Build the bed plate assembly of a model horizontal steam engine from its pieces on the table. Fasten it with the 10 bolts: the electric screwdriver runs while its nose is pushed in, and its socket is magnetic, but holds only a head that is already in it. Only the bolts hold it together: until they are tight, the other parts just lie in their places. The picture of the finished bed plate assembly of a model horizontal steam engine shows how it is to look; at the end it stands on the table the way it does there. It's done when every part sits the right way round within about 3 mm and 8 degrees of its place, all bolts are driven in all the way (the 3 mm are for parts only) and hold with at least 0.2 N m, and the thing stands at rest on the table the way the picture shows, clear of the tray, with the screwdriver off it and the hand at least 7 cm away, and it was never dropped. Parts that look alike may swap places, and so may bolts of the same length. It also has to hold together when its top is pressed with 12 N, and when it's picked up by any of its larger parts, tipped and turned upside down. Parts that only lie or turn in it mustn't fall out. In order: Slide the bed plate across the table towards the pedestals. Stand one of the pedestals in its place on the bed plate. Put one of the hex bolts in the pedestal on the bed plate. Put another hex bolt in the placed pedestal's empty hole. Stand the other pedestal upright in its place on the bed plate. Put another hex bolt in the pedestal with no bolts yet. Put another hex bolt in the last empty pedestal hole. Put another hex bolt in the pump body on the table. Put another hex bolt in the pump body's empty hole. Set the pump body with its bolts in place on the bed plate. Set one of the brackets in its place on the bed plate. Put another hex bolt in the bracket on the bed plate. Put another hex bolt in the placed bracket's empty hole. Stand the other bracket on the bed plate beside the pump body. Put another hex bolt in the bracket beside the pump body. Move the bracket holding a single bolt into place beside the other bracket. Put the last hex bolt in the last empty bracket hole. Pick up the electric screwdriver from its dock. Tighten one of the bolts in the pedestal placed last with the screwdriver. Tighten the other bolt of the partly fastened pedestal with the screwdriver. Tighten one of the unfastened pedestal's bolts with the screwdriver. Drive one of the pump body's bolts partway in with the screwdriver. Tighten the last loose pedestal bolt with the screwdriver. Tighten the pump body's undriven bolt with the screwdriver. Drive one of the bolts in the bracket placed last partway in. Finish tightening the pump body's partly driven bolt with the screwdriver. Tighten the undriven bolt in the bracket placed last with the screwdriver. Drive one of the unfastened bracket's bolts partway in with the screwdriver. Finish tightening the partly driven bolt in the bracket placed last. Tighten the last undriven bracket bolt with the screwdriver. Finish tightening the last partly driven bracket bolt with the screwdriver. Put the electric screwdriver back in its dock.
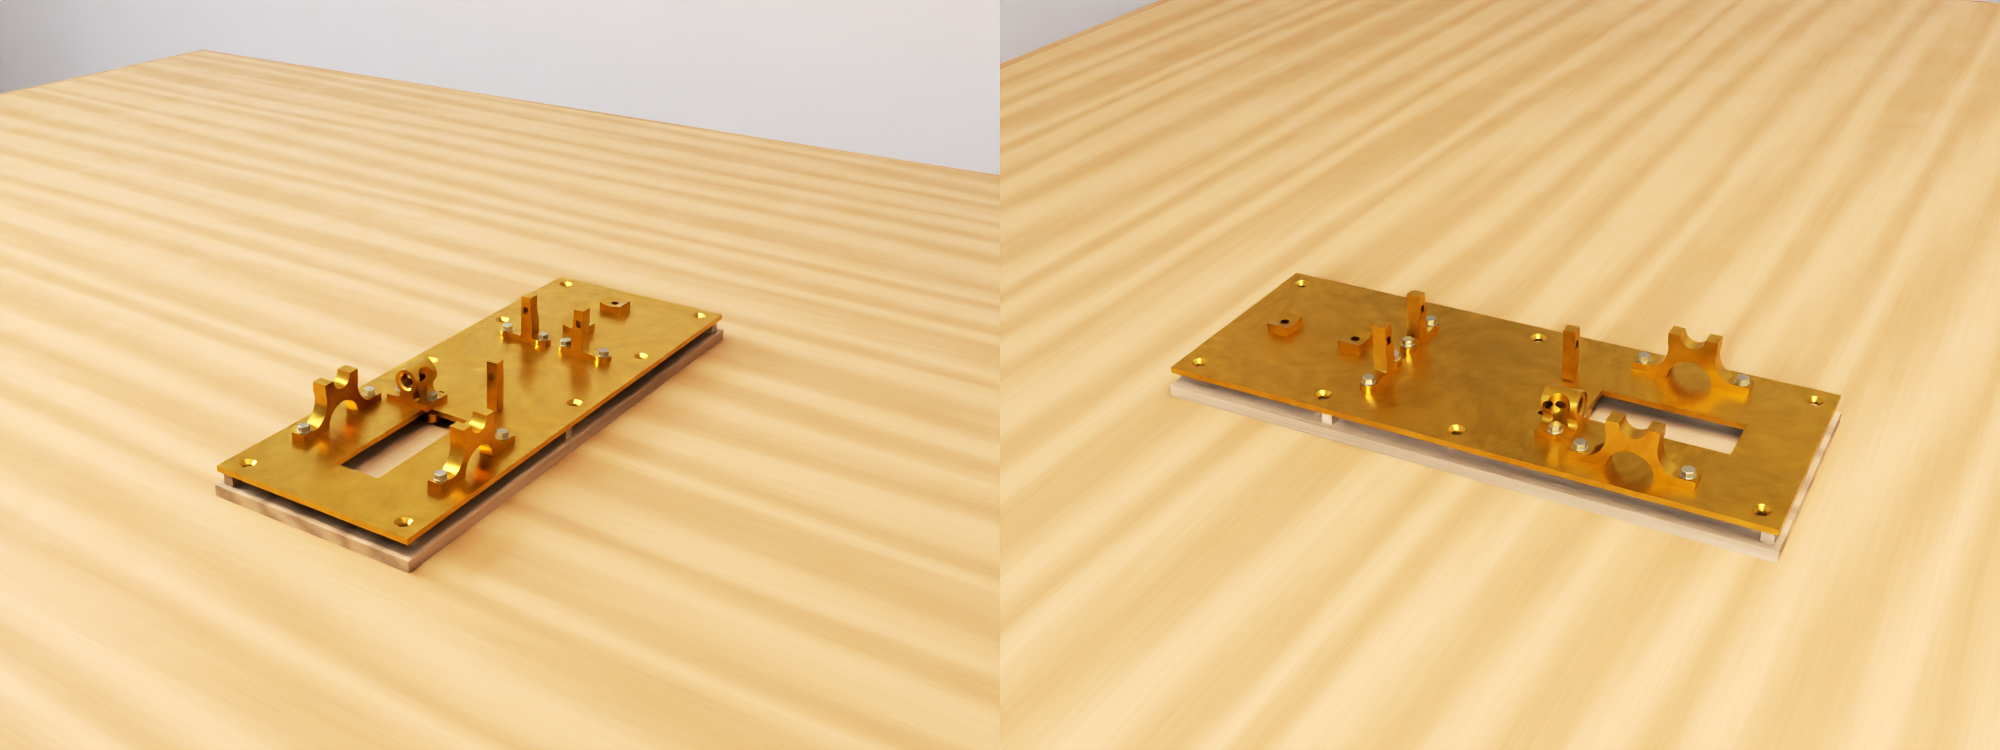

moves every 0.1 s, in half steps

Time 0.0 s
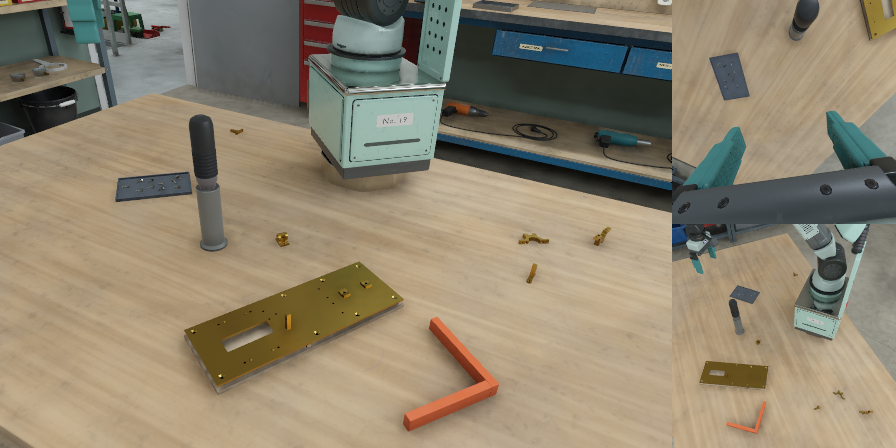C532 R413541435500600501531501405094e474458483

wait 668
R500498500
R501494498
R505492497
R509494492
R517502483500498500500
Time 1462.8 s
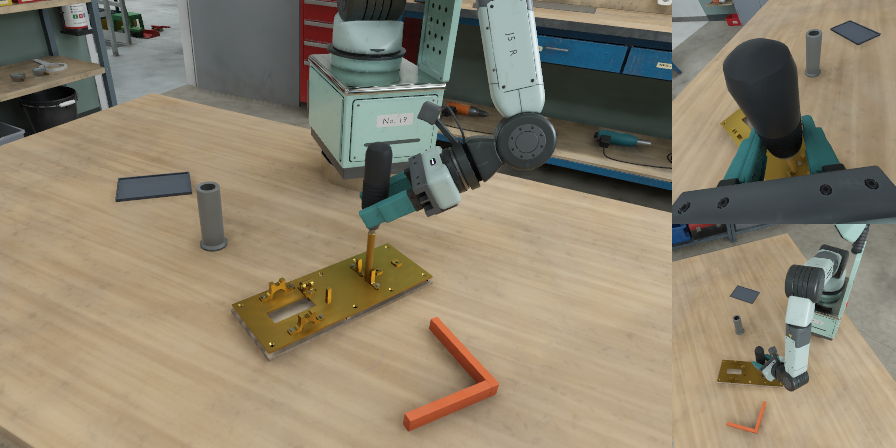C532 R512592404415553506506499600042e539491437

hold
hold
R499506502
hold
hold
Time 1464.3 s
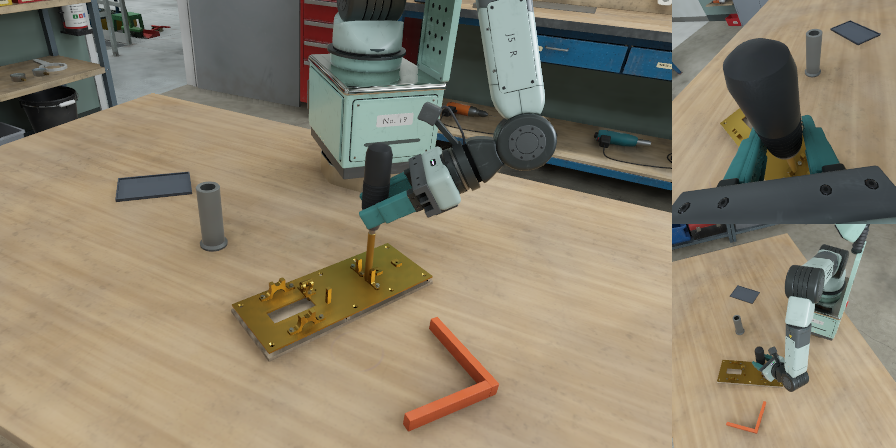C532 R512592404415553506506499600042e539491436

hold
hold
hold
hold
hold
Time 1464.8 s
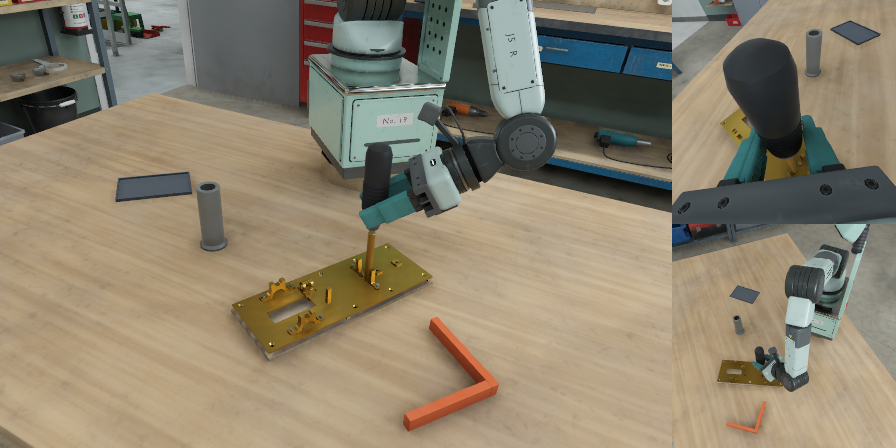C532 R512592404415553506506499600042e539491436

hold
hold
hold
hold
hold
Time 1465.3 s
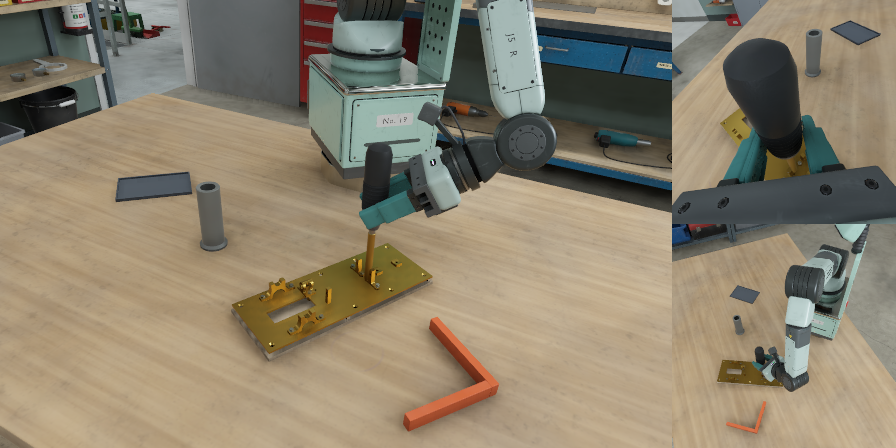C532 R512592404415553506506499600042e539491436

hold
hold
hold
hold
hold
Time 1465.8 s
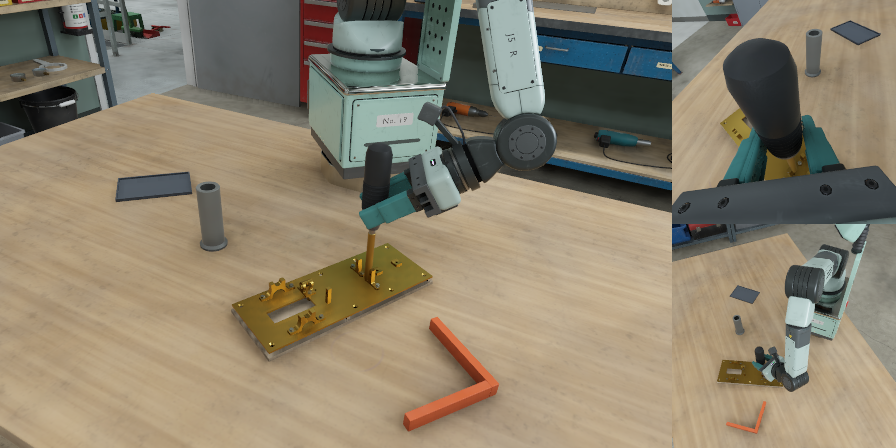C532 R512592404415553506506499600042e539491436

hold
hold
hold
hold
hold
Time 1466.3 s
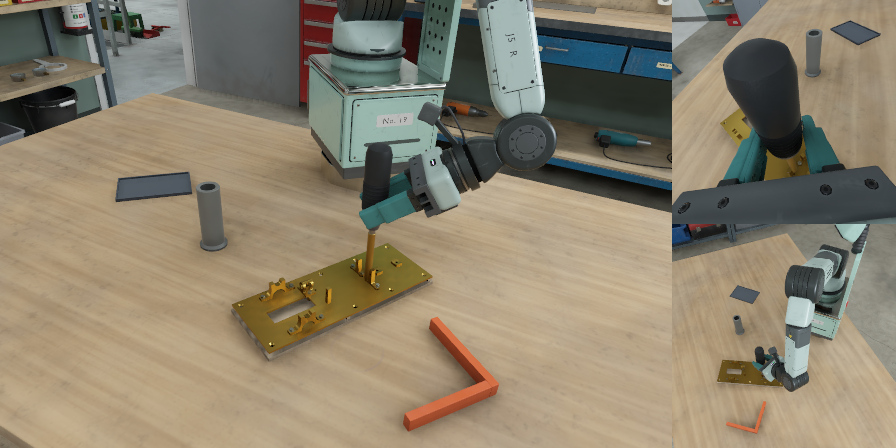C532 R512592404415553506506499600042e539491436

hold
hold
hold
hold
hold
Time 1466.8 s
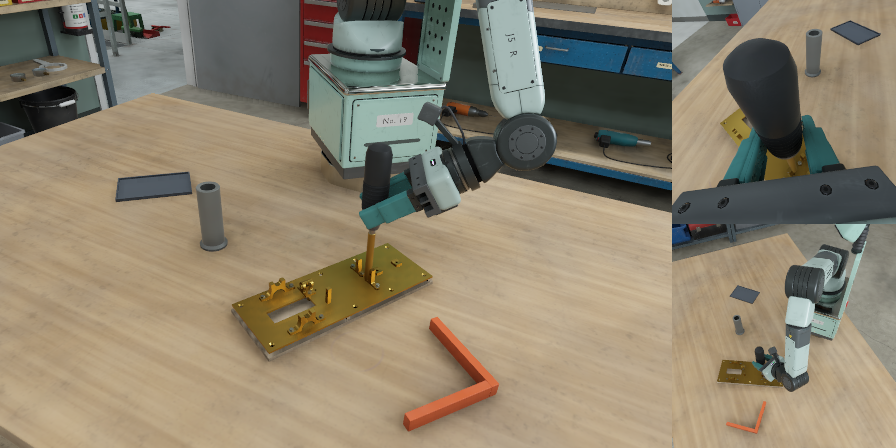C532 R512592404415553506506499600042e539491436

hold
hold
hold
hold
hold
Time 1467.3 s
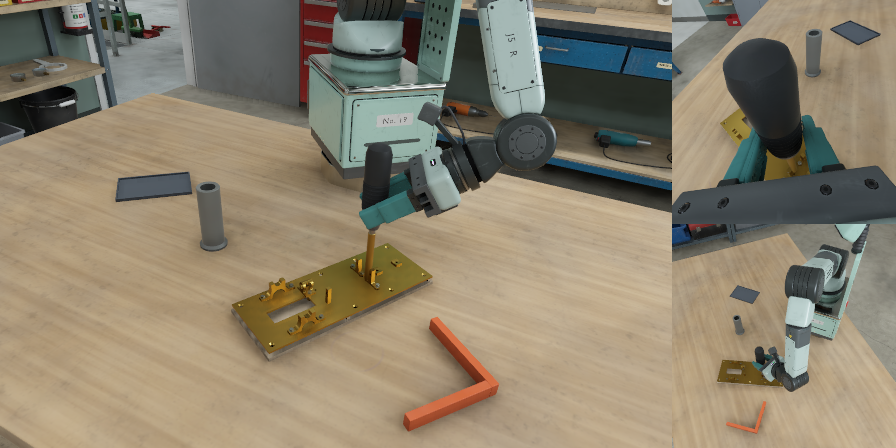C532 R512592404415553506506499600042e539491436

hold
hold
hold
R499504502
R499496502
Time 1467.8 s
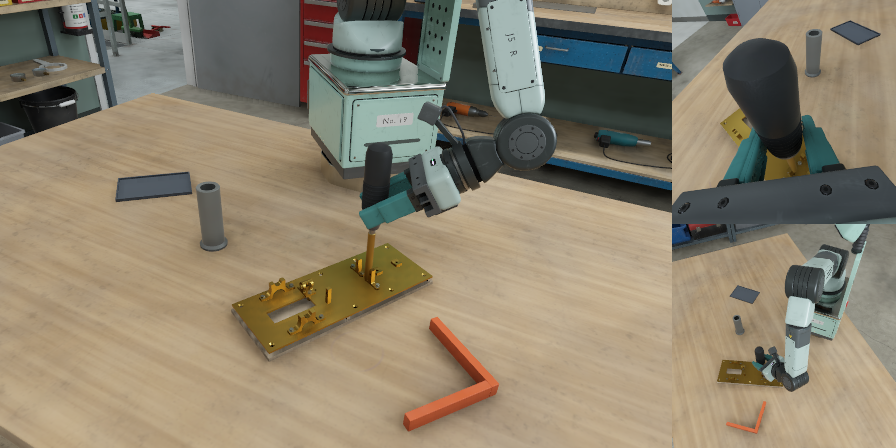C532 R512592404415553506506499600042e539491436

R499486502
R499476502
R500466500
R501464498
R504470495
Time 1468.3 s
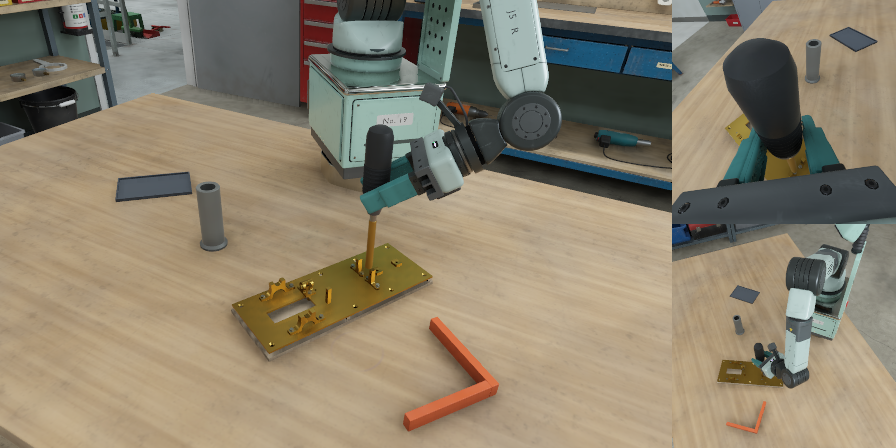C532 R512585404415553506506499600042e538486439

R508482491
R511490483
R514498480
R513504482
R510508488
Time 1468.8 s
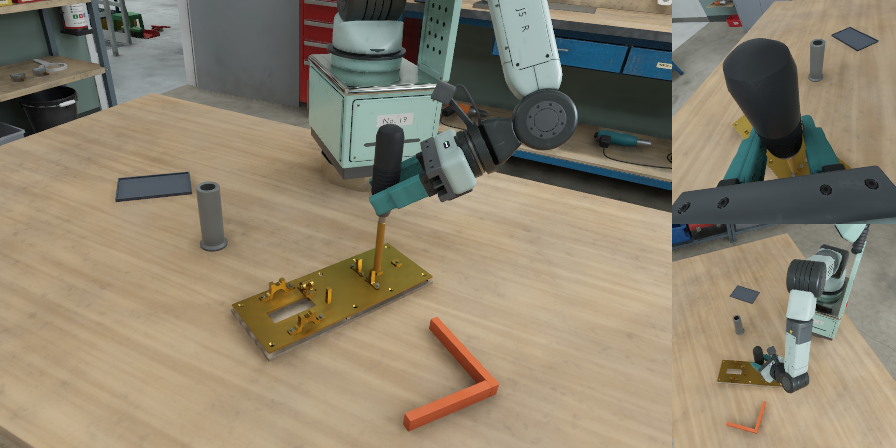C532 R515584400415553506506499600042e539487438

R506510492
R502512494
R500514497
R500512500
R500510500
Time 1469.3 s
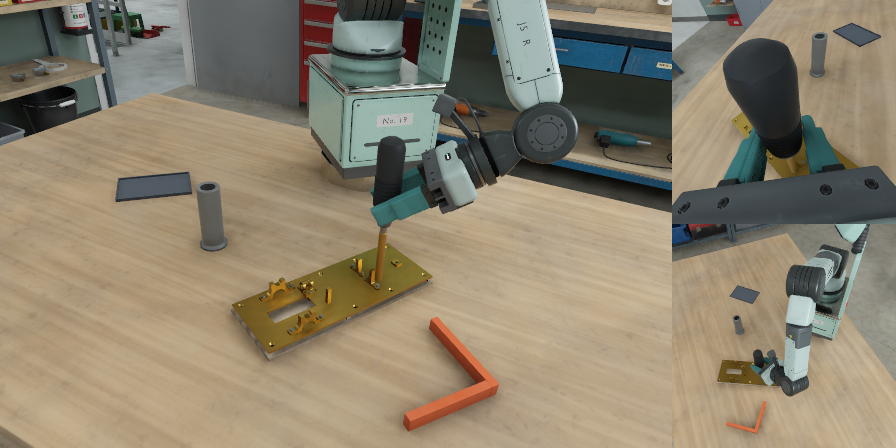C532 R515587399415553506506499600042e540491437

R500506500
R500504500
hold
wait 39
R499500502
R499502502
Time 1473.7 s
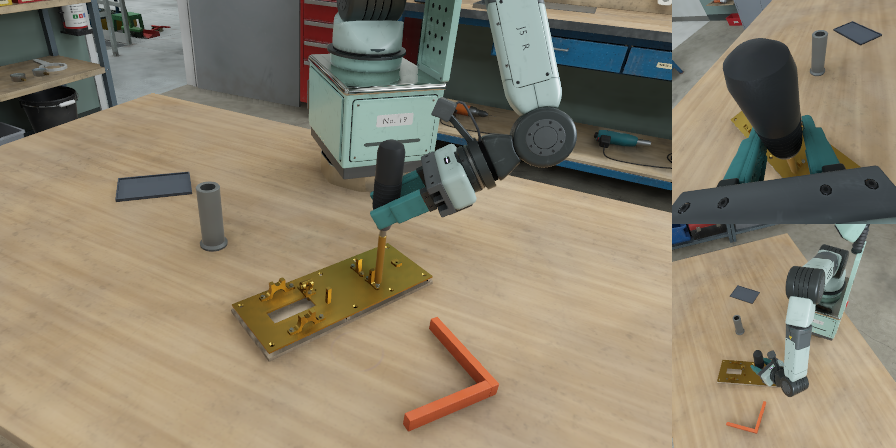C532 R515589399415553506506499600042e540492436

R500504500
hold
R502502501
R502502501
R500504500
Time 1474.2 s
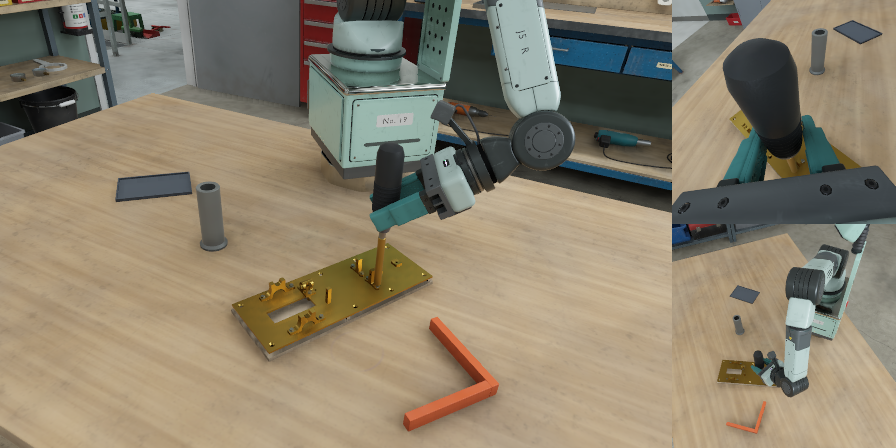C532 R515590399415553506506499600042e540492436

R500506500
R500508500
R500510500
hold
R499506502
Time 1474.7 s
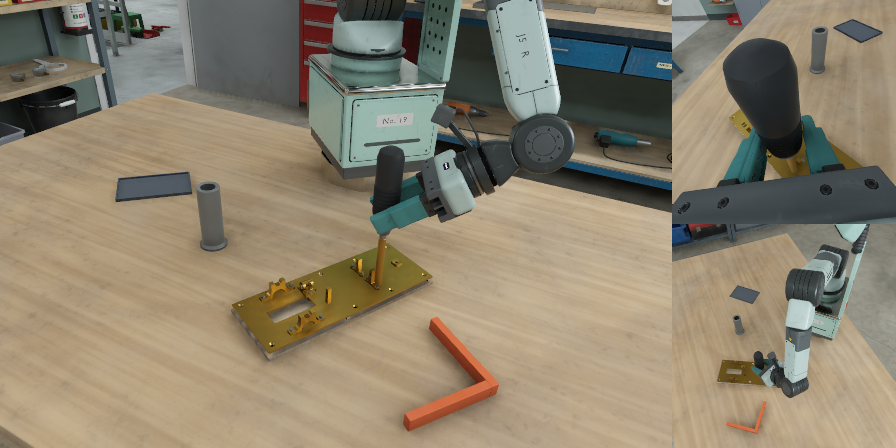C532 R515591399415553506506499600042e540493436

hold
R499504502
hold
Re507504501
hold
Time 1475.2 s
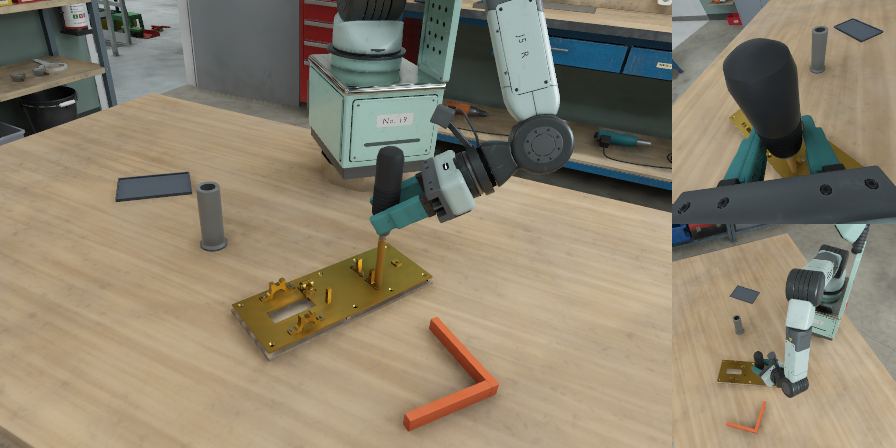C532 R515591399415553506506499600042e540493436

R499506502
hold
hold
hold
hold
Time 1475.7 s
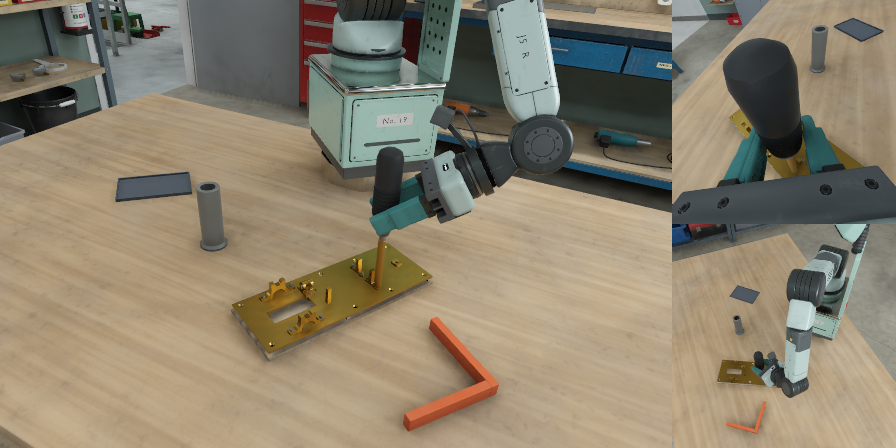C532 R515591399415553506506499600042e541493436

R499506502
hold
hold
hold
R499506502
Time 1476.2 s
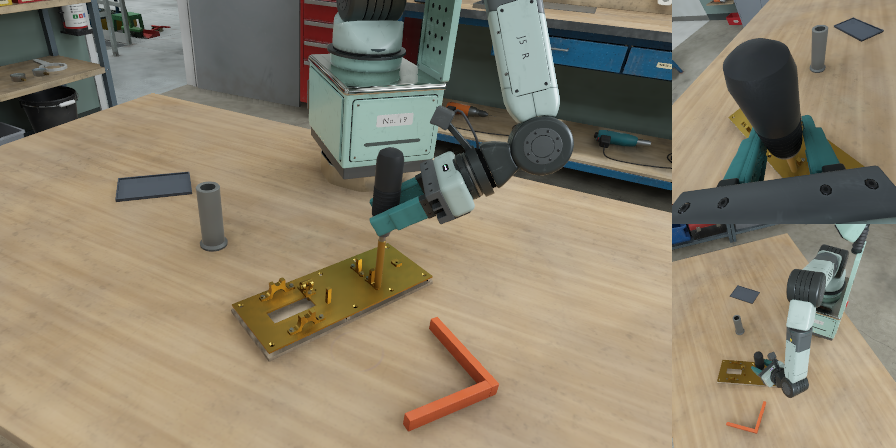C532 R515591399415553506506499600042e541493436

hold
hold
hold
R499506502
hold
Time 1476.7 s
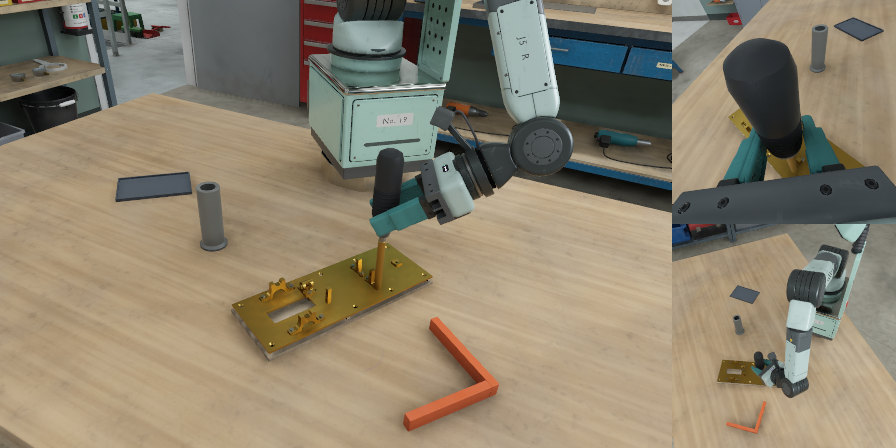C532 R515592399415553506506499600042e541494436

hold
hold
R499506502
hold
hold
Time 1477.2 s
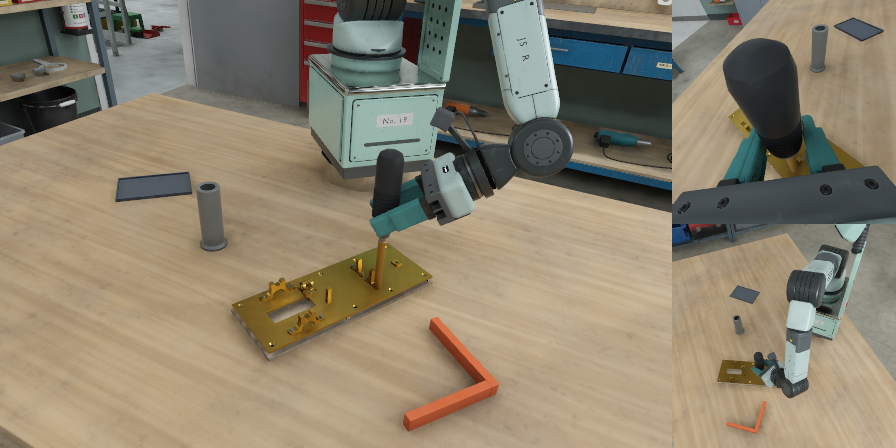C532 R515592399415553506506499600042e541494436

hold
R499506502
hold
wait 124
R499504502
R499496502
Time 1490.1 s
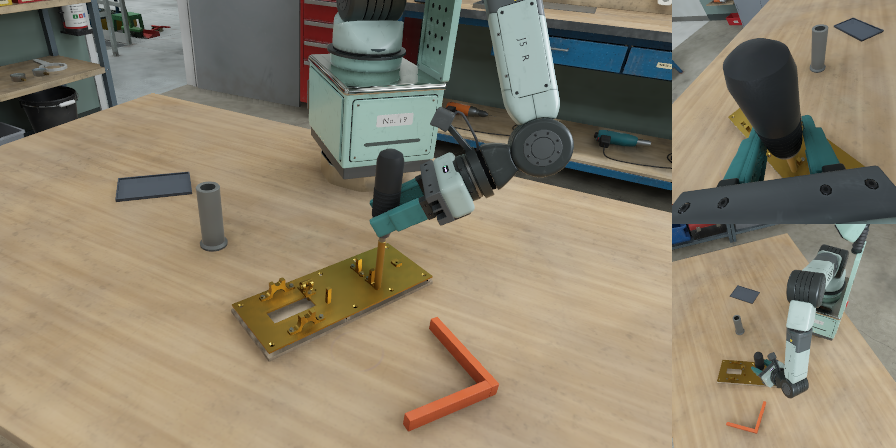C532 R515592399415553506506499600042e541494436

R499484502
R494470501
R484454500502496501500
R467448499500492500500
R446446499498488499500
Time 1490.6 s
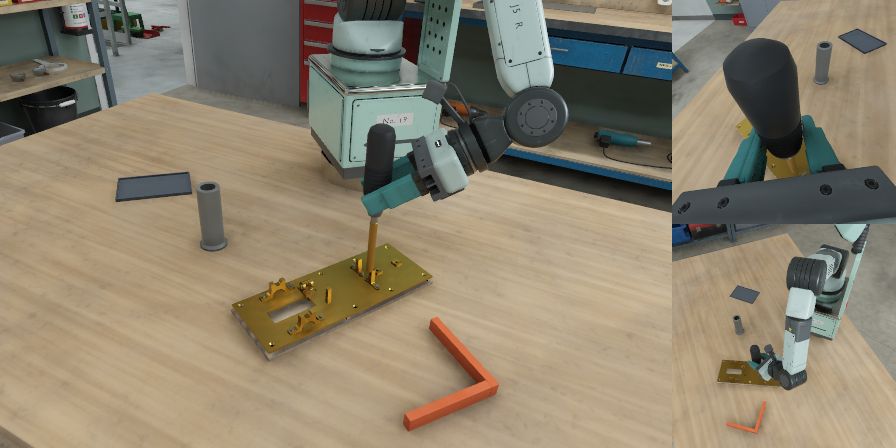C532 R510582399415553502502499600042e538486439

R426450501496484499500
R416458500496482499500
R413472501496482499500
R425490500497484497500
R445510501497486497500
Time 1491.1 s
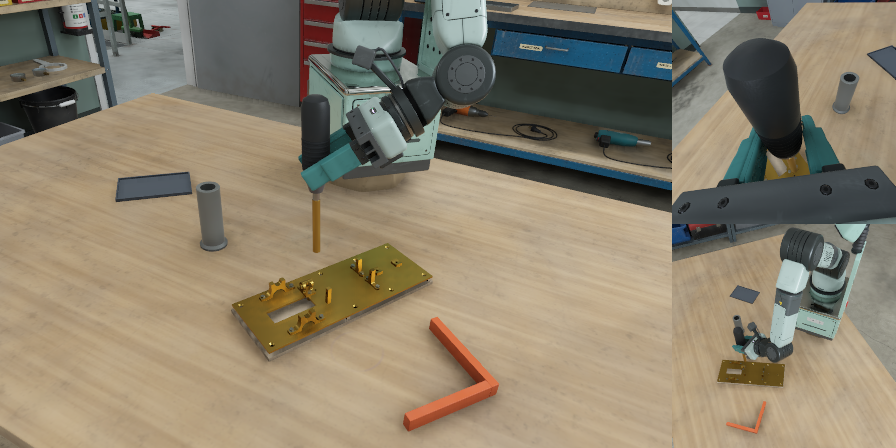C532 R489575399417555487486502599042e527473446

R463522500
R482532500499496502500
R494534501
R500530500
R503524500
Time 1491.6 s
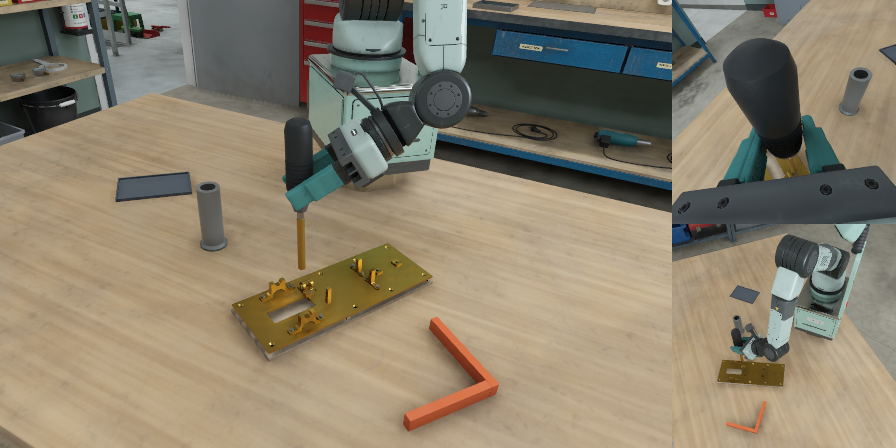C532 R485583399417554484483503599042e526477443

R502518501
R500510500
R500506500
R500504500
hold
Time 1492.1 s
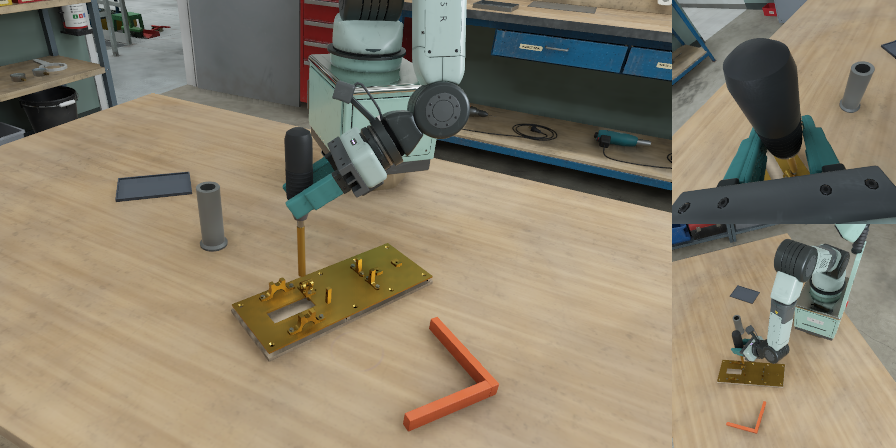C532 R485586399418554484483503599042e527480441

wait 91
R503500500
R503502500
R500504500
R500506500
R500506500
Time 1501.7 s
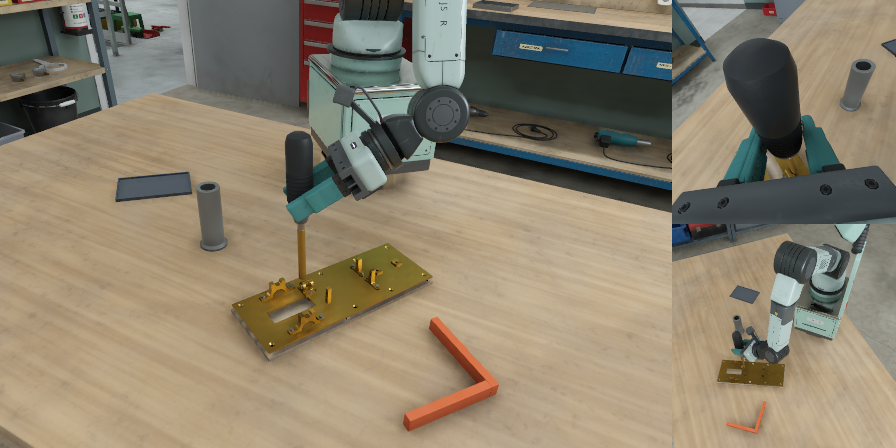C532 R485587399417554484484503599042e527481440

R501506498
R500506500
R500506500
R500504500
R500502500
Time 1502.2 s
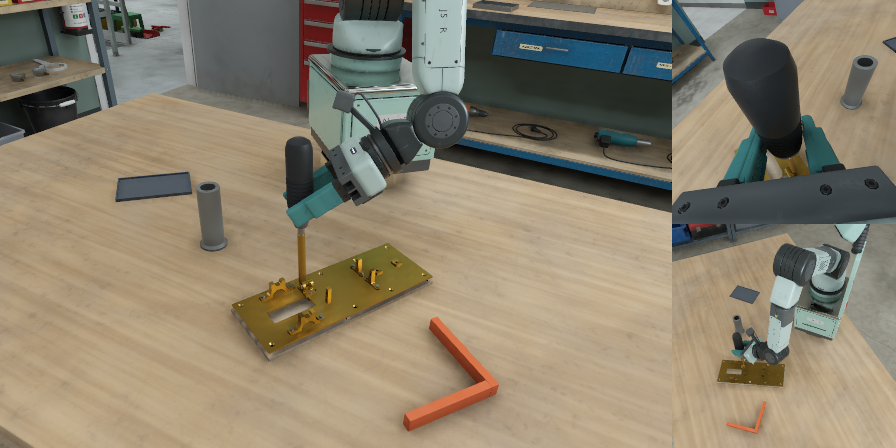C532 R486589399418554484483503599042e527482439

R501502498
hold
R503500500
R502502501
R500502500
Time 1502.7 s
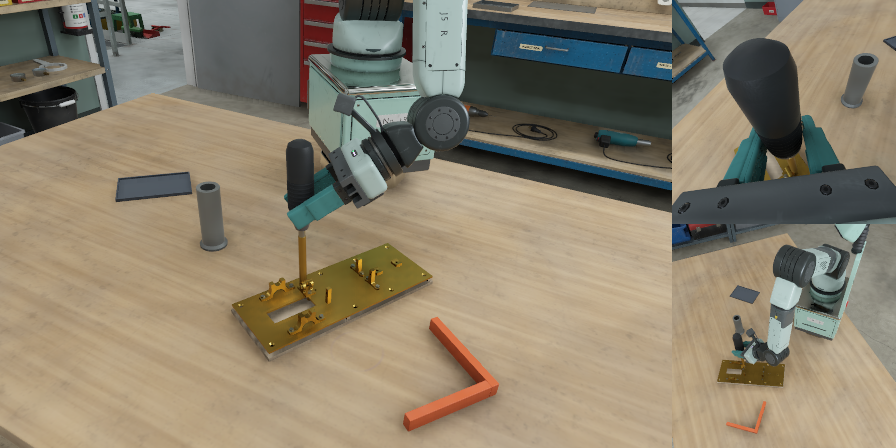C532 R486590399418554484483503599042e527483439

R500504500
R500506500
R502506501
R500506503
hold
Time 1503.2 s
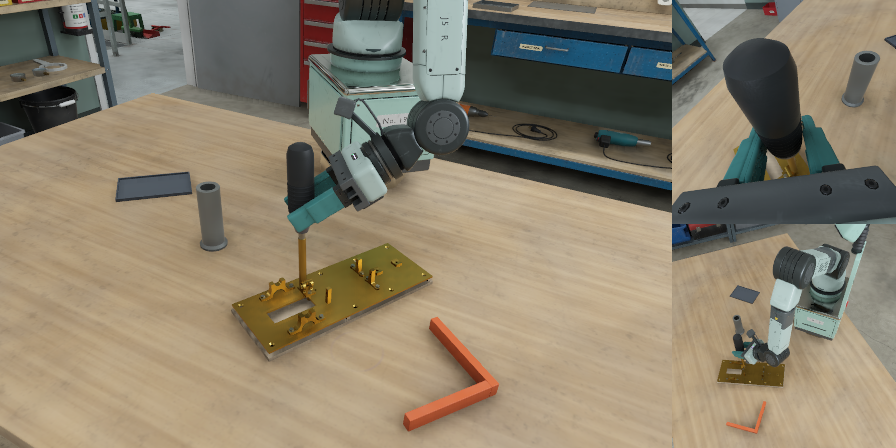C532 R486591399417554484483504599042e528484438

R499504502501500498500
hold
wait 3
R502506501
hold
hold
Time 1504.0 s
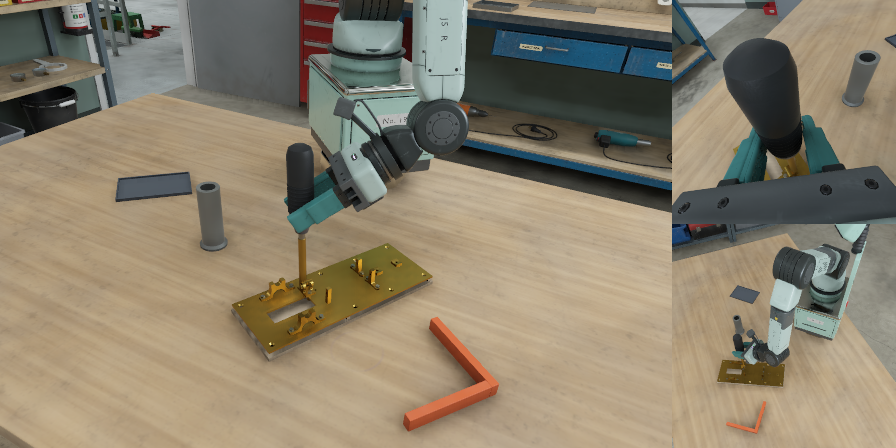C532 R486592399417554484483503598042e528484438

R500506503
hold
R499508502
hold
hold
